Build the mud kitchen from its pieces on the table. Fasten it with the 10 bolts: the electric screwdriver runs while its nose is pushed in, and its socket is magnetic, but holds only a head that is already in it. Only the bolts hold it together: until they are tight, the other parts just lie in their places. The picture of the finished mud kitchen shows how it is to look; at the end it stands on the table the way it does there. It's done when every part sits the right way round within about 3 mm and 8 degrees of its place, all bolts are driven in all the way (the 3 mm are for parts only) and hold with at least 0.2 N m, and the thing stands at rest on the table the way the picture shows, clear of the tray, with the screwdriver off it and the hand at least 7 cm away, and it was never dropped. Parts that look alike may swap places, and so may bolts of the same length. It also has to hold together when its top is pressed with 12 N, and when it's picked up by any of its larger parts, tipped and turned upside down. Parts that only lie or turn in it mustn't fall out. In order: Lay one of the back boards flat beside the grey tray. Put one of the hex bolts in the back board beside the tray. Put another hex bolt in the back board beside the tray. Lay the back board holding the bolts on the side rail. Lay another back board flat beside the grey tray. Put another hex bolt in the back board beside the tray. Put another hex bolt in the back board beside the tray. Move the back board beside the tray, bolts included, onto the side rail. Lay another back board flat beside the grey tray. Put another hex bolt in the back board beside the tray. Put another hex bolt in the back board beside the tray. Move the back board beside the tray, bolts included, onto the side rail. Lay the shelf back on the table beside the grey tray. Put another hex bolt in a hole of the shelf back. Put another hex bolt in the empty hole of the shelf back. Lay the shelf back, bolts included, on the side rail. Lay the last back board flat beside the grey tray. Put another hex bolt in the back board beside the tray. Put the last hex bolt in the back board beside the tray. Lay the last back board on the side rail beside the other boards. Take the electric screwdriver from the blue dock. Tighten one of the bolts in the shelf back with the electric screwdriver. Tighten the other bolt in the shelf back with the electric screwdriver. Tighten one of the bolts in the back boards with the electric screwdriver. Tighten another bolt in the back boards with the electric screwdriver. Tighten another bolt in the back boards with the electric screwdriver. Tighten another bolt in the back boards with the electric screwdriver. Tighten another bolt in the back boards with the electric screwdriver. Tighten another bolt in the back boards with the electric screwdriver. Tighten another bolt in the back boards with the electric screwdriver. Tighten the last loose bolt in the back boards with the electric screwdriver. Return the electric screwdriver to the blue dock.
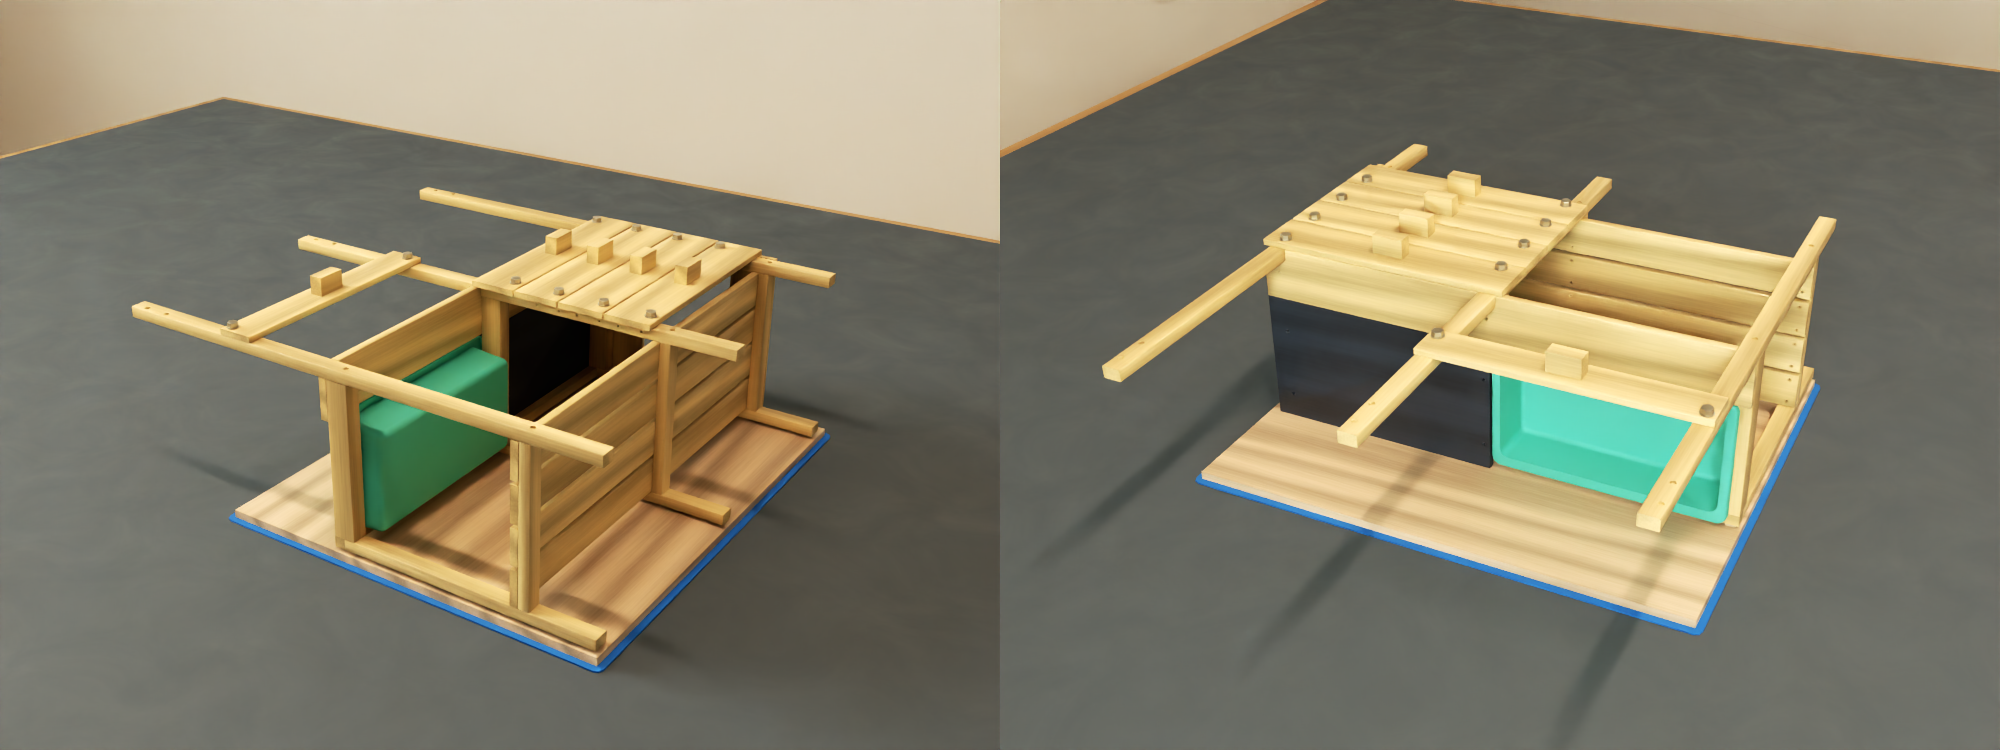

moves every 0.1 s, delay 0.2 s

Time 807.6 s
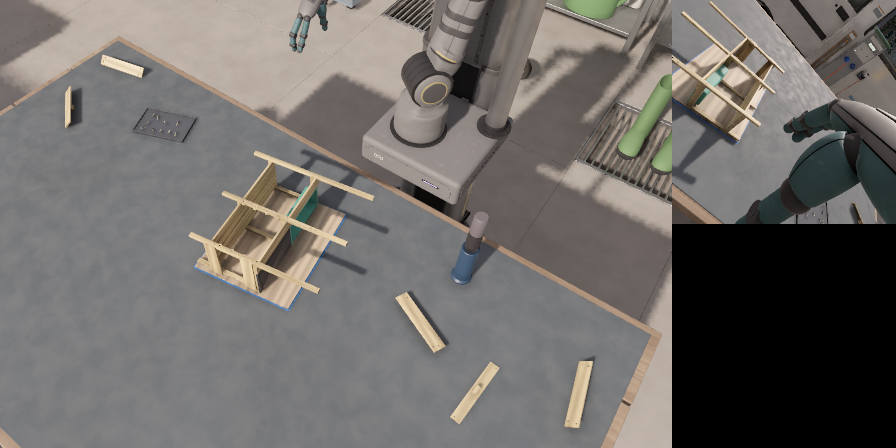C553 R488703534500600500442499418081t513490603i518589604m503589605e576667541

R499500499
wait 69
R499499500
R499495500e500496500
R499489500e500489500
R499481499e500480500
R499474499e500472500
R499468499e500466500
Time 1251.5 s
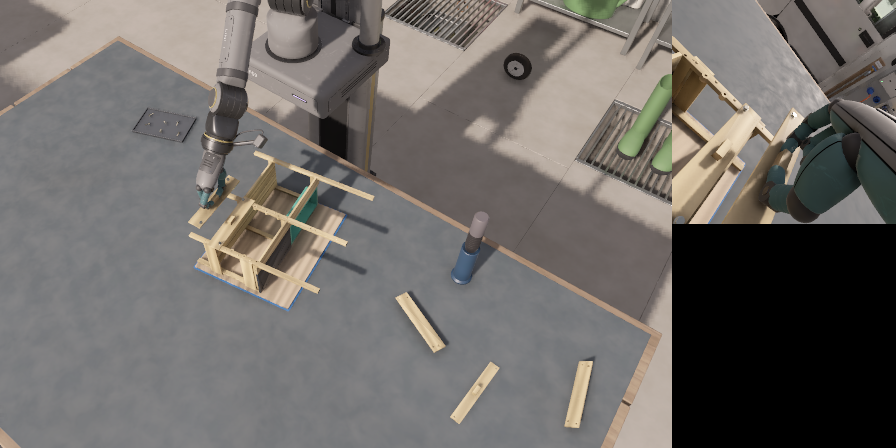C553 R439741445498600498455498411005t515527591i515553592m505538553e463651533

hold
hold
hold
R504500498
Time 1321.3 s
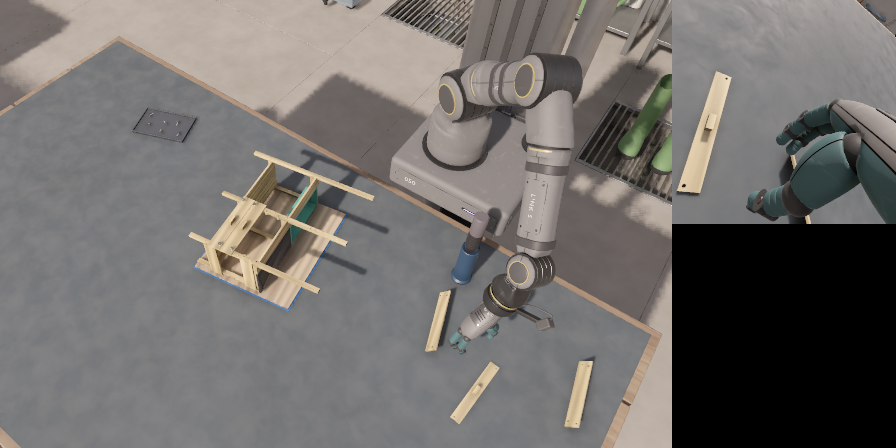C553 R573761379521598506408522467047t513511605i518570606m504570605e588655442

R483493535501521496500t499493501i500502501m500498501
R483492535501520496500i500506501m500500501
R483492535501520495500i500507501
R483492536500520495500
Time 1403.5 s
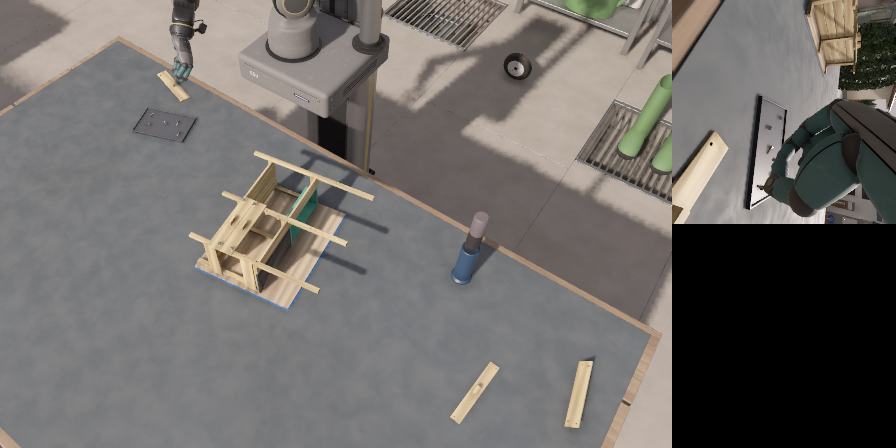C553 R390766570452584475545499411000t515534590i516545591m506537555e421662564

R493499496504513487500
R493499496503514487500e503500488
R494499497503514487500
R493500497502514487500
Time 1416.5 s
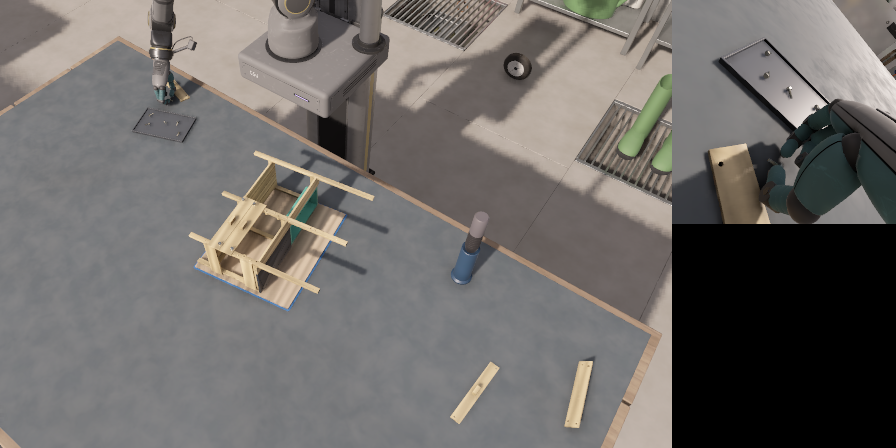C553 R384783568508600498476500403005t515527590i515552591m505536562e415675558

R499502501
hold
hold
R500501500
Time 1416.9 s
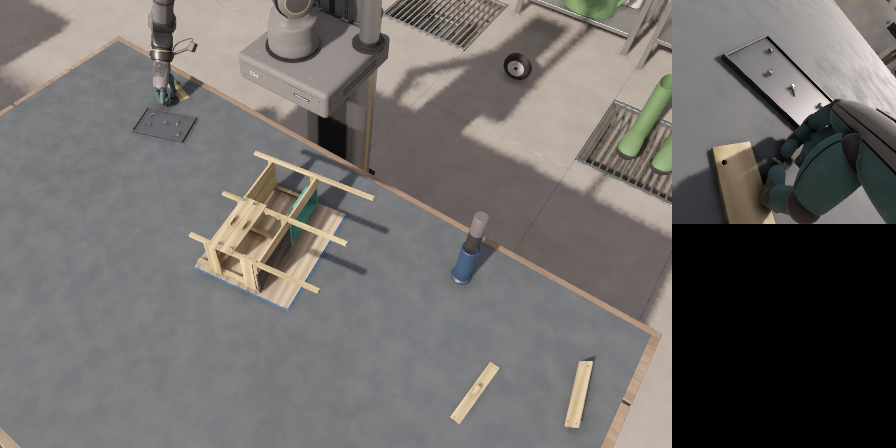C553 R383784568508600498476500403005t515527590i515552591m505536562e415676558

hold
Rt500500501i500500501
hold
Rt500501500
Rt500504499i500498499m500500499
Rt500506498i501495498m500500497
Rt500506498
Ri501496498m500500497
Rt500503499i500497499m500500497
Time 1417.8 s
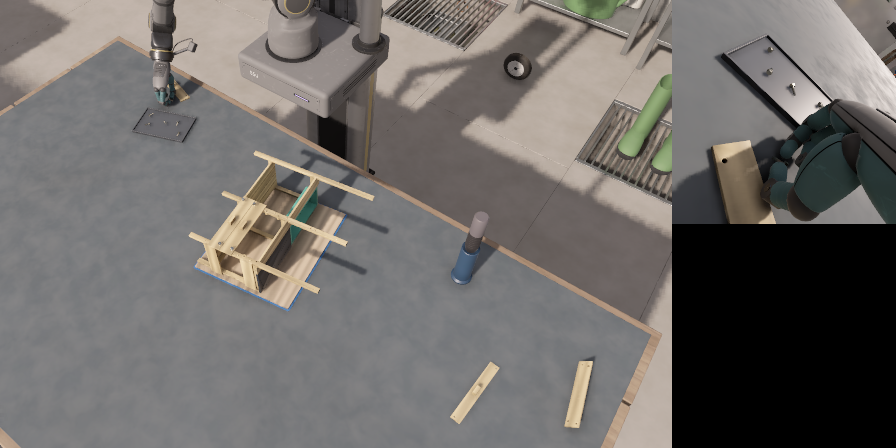C553 R383784568508600498476500403000t515531589i516549590m505536560e415676558

Rt500503499
Ri500498500m500500497
Ri500497499
Rt500502500i500498500m500500498
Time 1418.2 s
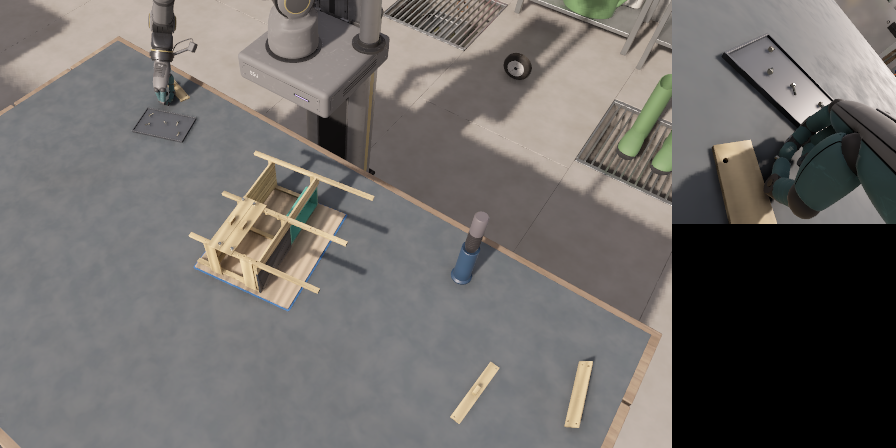C553 R384784568508600498476500403000t515534588i516546589m505536557e415676558

Rt500501501m500501499
hold
Rt500502500i500498500
Rt500503499i500497499
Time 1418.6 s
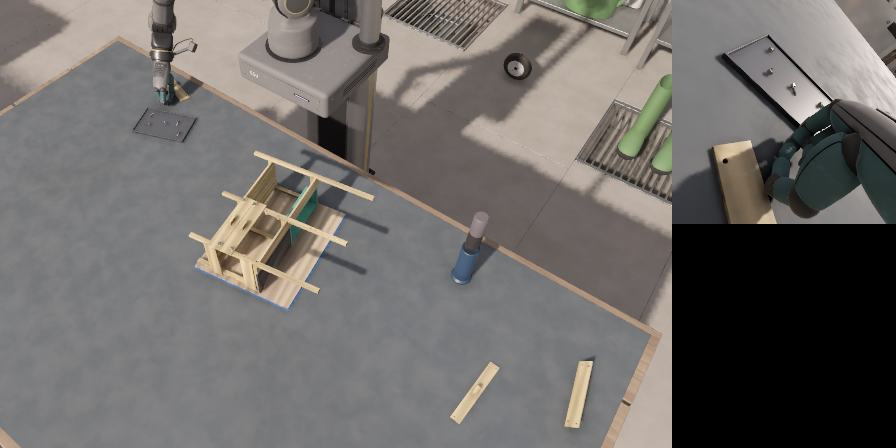C553 R384784568508600498476500403000t515534589i516546590m505537555e415676558

hold
Rt501504498i501496498
R500499500m500500499
R499496500t500503499i500497499
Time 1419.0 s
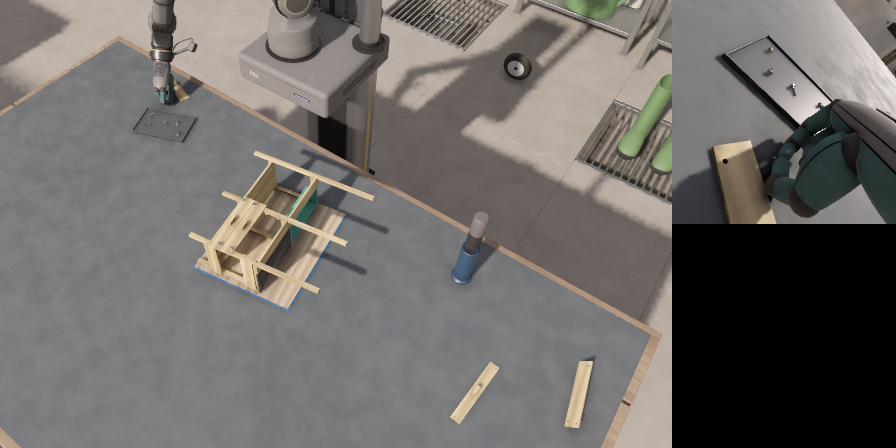C553 R384784568508600498476500403000t515535589i516546590m505537554e415676558

R499492500t500502499
R500490499i500498499
R500491498
hold
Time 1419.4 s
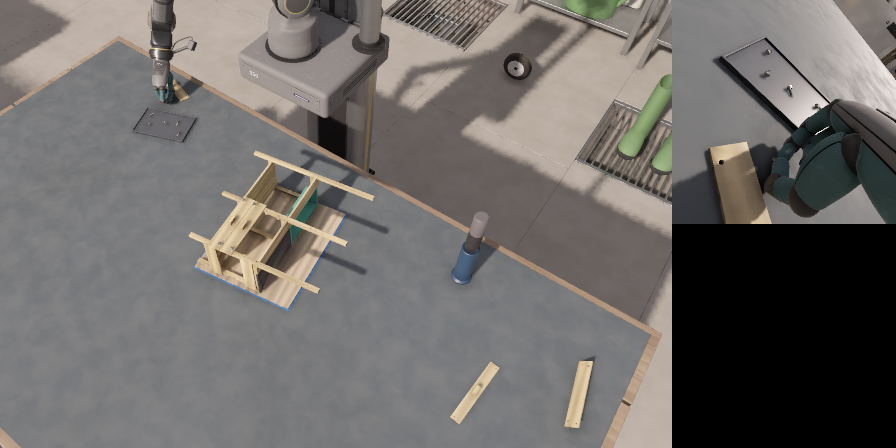C553 R383783568508600498476500403000t515535589i516546591m505537554e415675558

Rm500500501
hold
Rt500501500
Rm500500501
hold
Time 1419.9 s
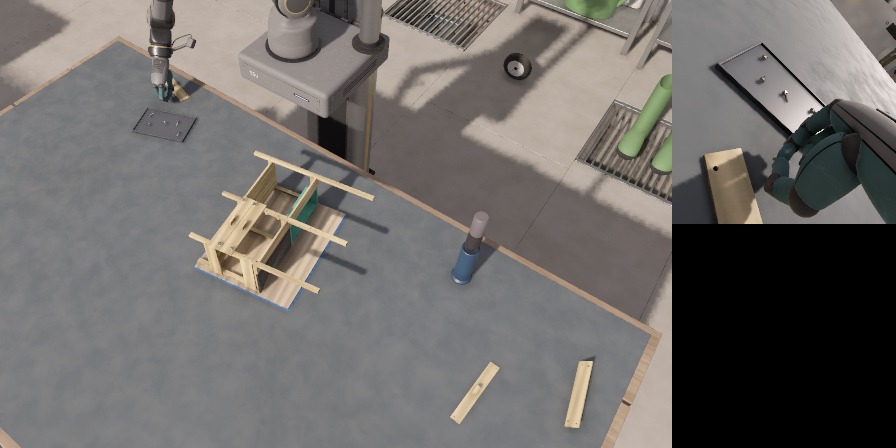C553 R383780568508600498476500403000t515535589i516546591m505537554e416673558

Rt500502499
hold
hold
hold
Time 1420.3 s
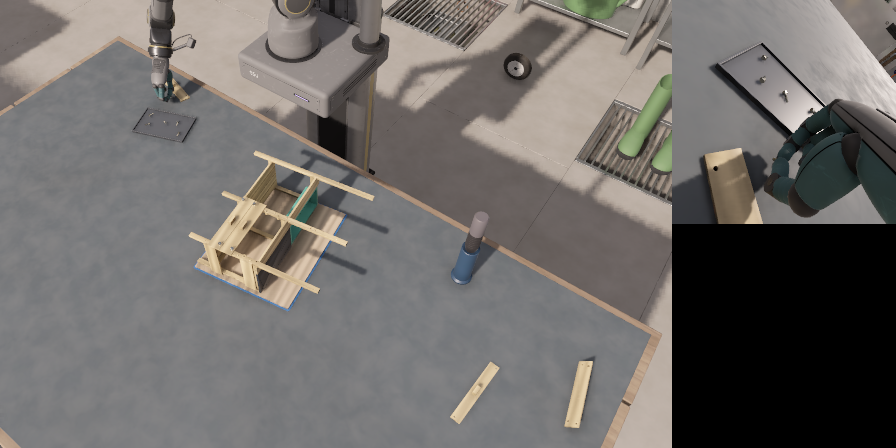C553 R383780568508600498476500403000t515535590i516546591m505537555e416673558

R500498500500499501500
R501497500500497503500
R503495501501493506500
R505494502502490509500m500500501
R506493502502487512500
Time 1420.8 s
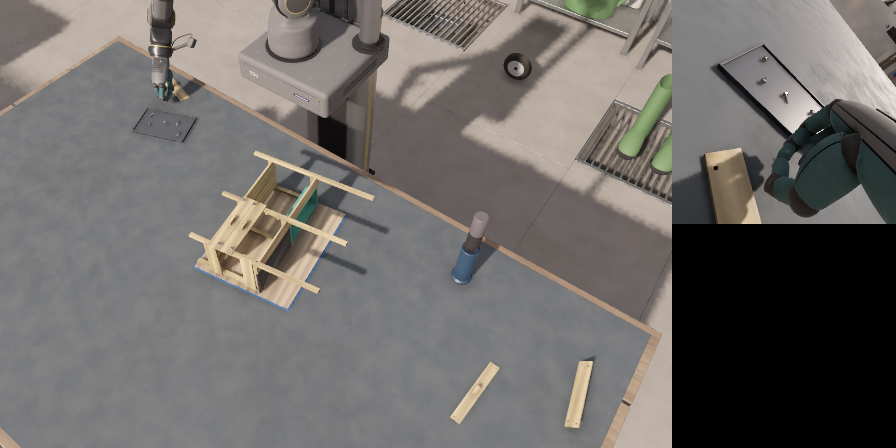C553 R384780568506600498478499402000t515535590i516546591m505537555e416673558

R507493502502486513500
R507492502501485514500
R508493502501485514500
R507493502500485514500
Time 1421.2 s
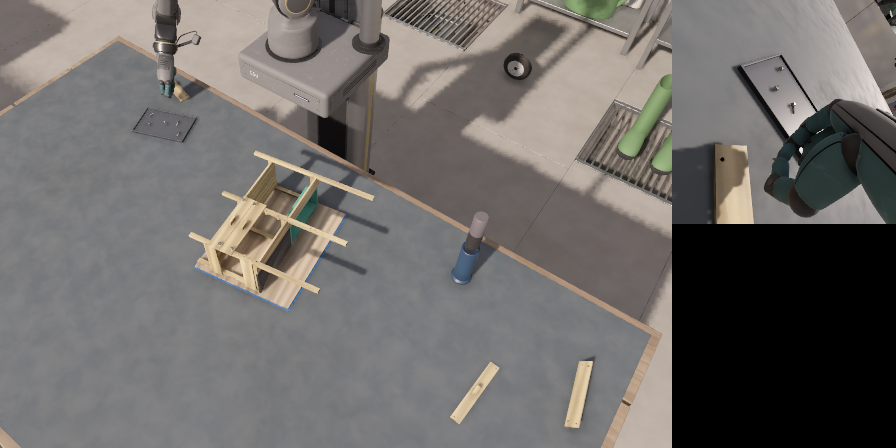C553 R385777569491600500494499400000t515535590i516546591m505537556e418669557

R507494502500485513500e503495501
R506493502499486513500
R507493503498486513500
R506493503497486514500t500501500
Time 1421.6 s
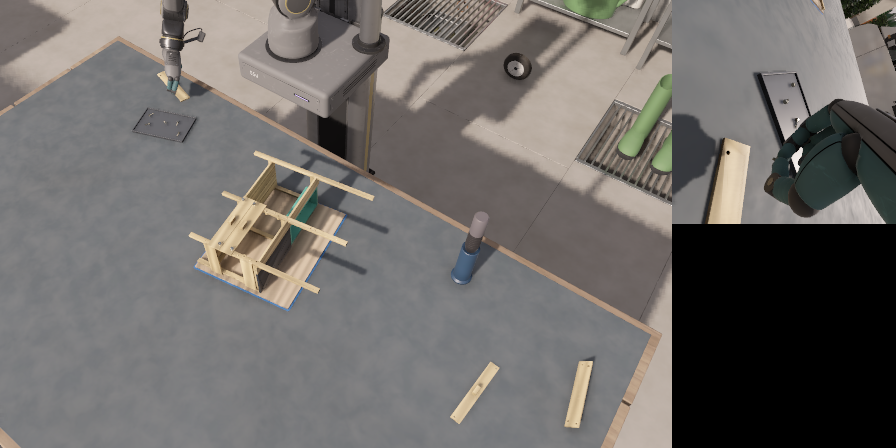C553 R387775569476597497511499401000t515535590i516546591m505537556e420666558

R506494503496485513500
R506494503496485513500
R506495503495485513500
R506495503495485513500
